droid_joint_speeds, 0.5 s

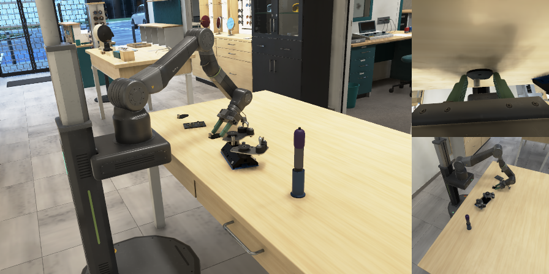R joints -20 75 61 6 94 5, 493 111 15, -75 -16 -64, 21 -98 0, 50. Torso joints 480. Base. Camera -254 -1373 619, 39 85 -35, 90 -44 -7

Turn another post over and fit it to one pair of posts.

[0.00, -0.15, 0.14, -0.01, -0.14, -0.06, 0.64, 0.000, 0.000, 0.000, 0.000]
